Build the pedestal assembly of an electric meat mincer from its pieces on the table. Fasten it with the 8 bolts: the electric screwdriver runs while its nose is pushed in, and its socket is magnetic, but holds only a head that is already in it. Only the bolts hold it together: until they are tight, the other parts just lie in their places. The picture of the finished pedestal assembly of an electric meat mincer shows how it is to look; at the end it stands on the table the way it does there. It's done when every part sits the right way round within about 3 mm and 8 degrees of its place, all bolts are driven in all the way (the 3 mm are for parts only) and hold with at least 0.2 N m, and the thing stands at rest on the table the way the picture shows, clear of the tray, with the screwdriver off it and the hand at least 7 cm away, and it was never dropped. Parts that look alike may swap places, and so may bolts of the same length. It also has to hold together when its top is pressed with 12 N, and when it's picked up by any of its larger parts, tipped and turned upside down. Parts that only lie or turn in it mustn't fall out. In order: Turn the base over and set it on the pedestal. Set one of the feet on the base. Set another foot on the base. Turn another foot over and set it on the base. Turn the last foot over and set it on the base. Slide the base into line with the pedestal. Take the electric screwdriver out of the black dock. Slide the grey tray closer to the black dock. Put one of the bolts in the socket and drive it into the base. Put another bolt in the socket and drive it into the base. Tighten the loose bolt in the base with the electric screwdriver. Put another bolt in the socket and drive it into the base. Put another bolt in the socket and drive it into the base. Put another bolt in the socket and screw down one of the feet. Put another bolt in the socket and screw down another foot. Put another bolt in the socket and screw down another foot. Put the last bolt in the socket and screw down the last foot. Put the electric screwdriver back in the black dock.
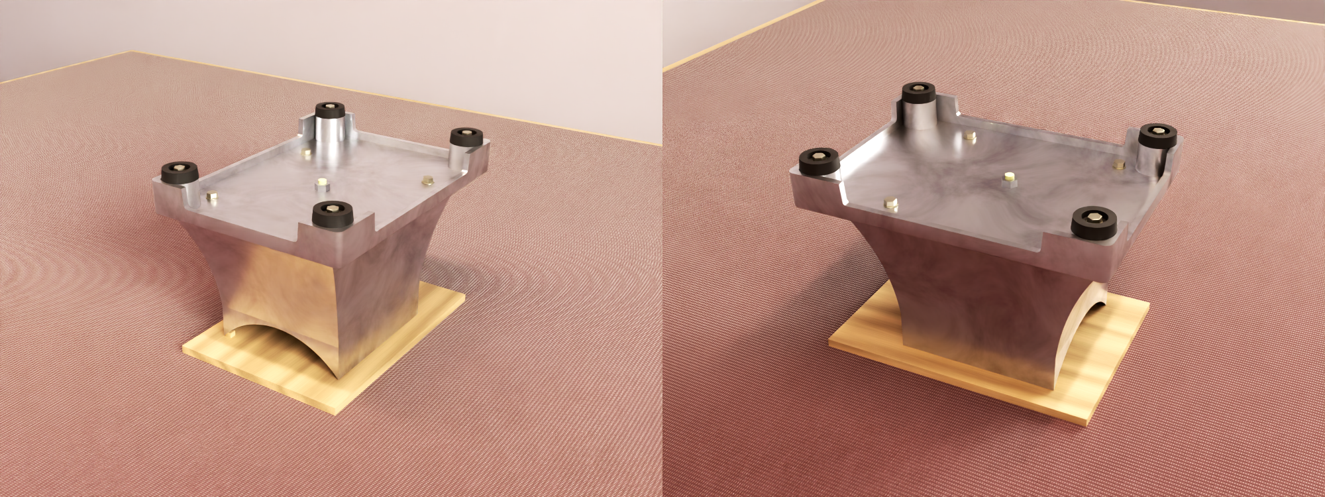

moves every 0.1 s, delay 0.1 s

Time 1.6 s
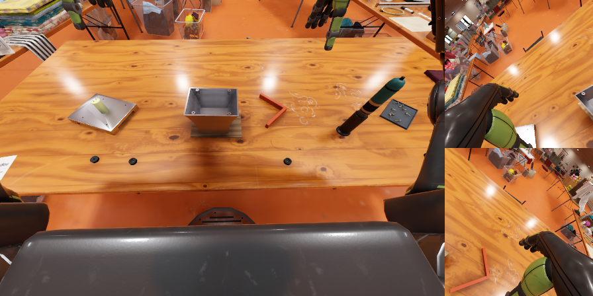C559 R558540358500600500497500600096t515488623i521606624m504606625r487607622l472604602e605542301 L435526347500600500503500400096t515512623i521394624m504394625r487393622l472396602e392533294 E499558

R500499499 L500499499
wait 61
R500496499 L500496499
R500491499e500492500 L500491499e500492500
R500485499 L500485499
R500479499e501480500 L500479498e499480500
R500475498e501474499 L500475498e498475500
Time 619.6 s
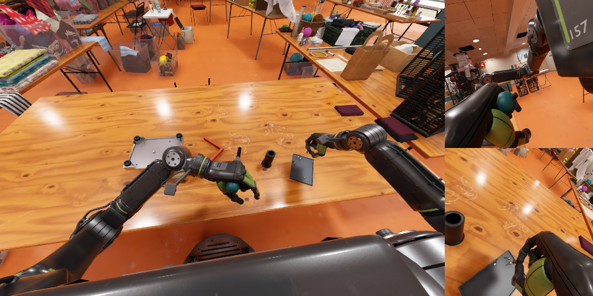C552 R589626344494600492492507599000t518541604i520554606m506545563r490543556l478542551e623585253 L516601287558571460421562495020t515478624i515429625m507456574r490463571l478467568e415614268 E492552

R472483492495484506500
R472484493494484506500 Lm499500498l501492483
R472484494494484506500t502508496 Ll500492483
R472485496494483505500
R471488497494483505500
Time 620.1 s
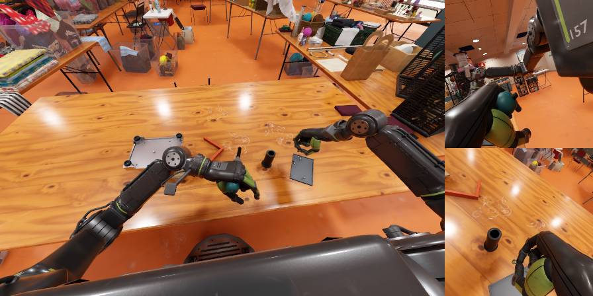C552 R574617339487597479461514591000t518541604i520554606m506545563r490543556l478542551e624581261 L516601287558571460421562495020t515478624i515429625m506457574r490463571l479467568e415614268 E492552

R469489497494484505500
R468490497494484504500
R469490498494484504500
R470491499494484503500
R469493499493483503500 Lm500500498
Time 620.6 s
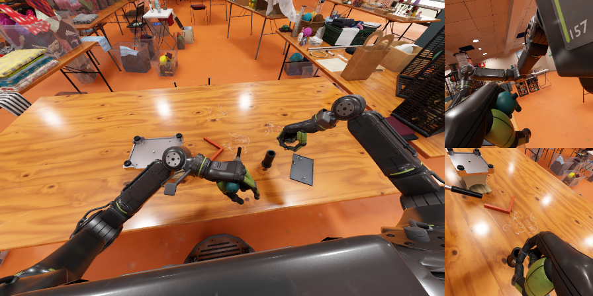C552 R558612337488593464434520572000t518541605i520554606m506545563r490543556l478542551e616586276 L516601287558571460421562495020t515478624i515429625m506457574r490463571l478467568e415614268 E492552

R468495500493484503500
R467496502492484502500
R468497505492484501500 Lm501500498
R467500507492484501500e467497534 Ll500493484
R467503508492485501500e470490532
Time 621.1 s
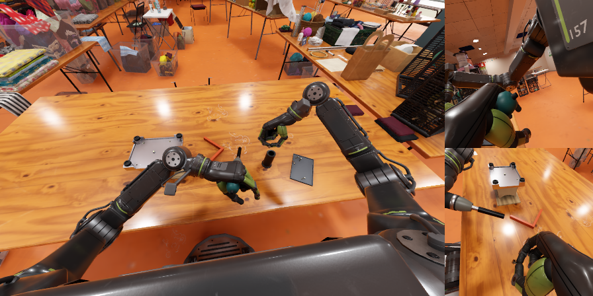C552 R542609338498586449414525545000t518541605i520554606m506545563r490543556l478542551e600590294 L516601287558571460421562495020t515478624i515429625m506457574r490463571l478467568e415614268 E492552

R467505510491485500500e468485533
R467506512490486500500e463482533
R466506512490486500500t502508496e458480531
R468504509491487500500 Lm499499499
R475499499494490500500e470488516
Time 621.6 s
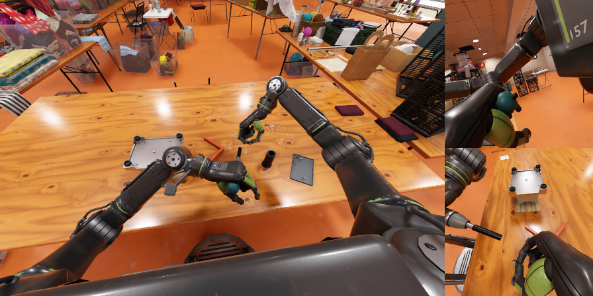C552 R525612344514575435406530514000t518541605i520554606m506545563r490543556l478542551e581582312 L517601287558571460421562495020t515478624i515429625m507457574r490463571l478467568e415614267 E492552

R483495486497494500500e493492506
R491493482499498500500 Lm500500498
R496494485
R498496491i501491493
hold
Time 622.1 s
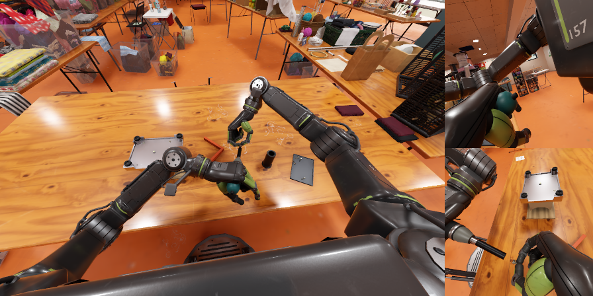C552 R517611339521571432405531502000t518541605i520554606m506545563r490543556l478542551e576579315 L517601287558571460421562495020t515478624i515429625m506456574r490463571l478467568e415614267 E492552

hold
R499498500
Ri500490493 Ll500492484
hold
Rt502508496
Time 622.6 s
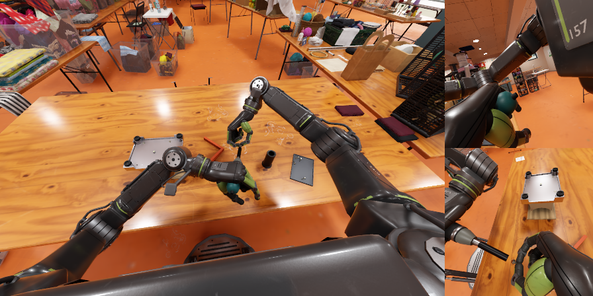C552 R517610338521570432405531502000t519541605i521554606m506545563r490543556l478542551e576580315 L517601287558571460421562495020t515478624i515429625m506456574r490463571l478467568e415614267 E492552

Ri501491493
hold
R500500498
hold
hold
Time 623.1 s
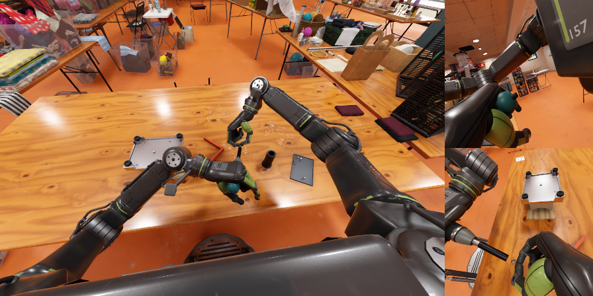C552 R517610338521570432405531502000t519541605i520554606m506545563r490543556l478542551e576580315 L517601287558571460421562495020t515478624i515429625m506456574r490463571l478467568e415614267 E492552

hold
Lm501500498
Lr500494489
hold
Lm500500498
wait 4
Lm499500498
Lr499495489
hold
hold
Lt499500499
Rt502507497
Lm500500498
hold
hold
Lt500500501
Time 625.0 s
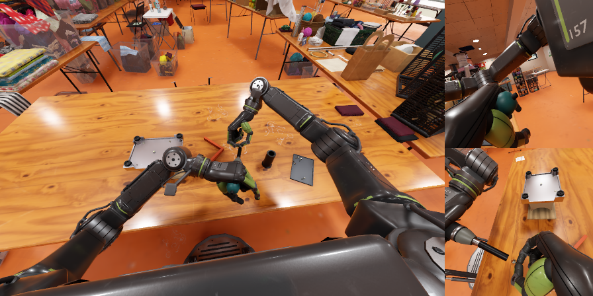C552 R517611338521570432405531502000t519541605i520554606m506545563r490543556l478542551e576580314 L517601287558571460421562495020t514478624i515429625m506456574r490463571l478467568e415614267 E492552

R499497498 Lt501500501m501500498
R498495496
R498495495
R499496495
R499497495 Lt500499500
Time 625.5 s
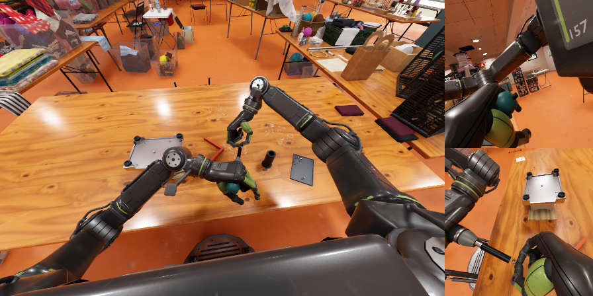C552 R516609337521571432405531502000t519541605i520554606m506545563r490543556l478542551e576580314 L517601287558571460421562495020t515478624i515429625m507456574r490463571l478467568e415614267 E492552

R498498496 Lm500500498
R498498496
R499499496 Lm499500498
hold
R499499497
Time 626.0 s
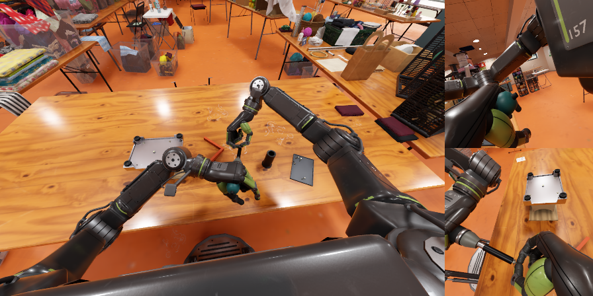C552 R516609336521571432405531503000t519541605i520554606m506545563r490543556l478542551e577580314 L517601287558571461421562495020t515478624i515429625m506456574r490463571l478467568e415614267 E492552

R498500497
R498500496
R499500496
R499501496
R499501496500501502500
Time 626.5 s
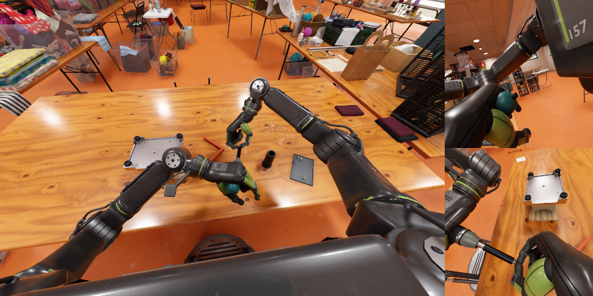C552 R516609335521571432405531503000t519541605i520554606m506545563r490543556l478542551e577580314 L517601287558571461421562494020t515478624i515429625m506456574r490463571l478467568e415614267 E492552

R499500497502502505500t501507497 Lm500499499
R500498497505504509500i502490493
R501497497507506513500
R501498497508507515500e525509484 Lm501500498
R501498497508507516500
